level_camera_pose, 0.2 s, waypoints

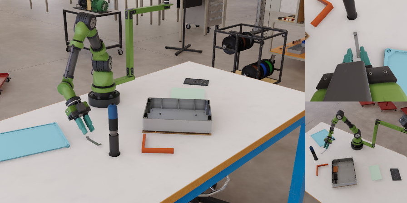R -278 760 1479, 49 71 -50, -72 0 -70, 26. Camera 803, 0 39 92, 100 0 0
R431690620549571450428500430026

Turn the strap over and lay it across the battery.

R430693619
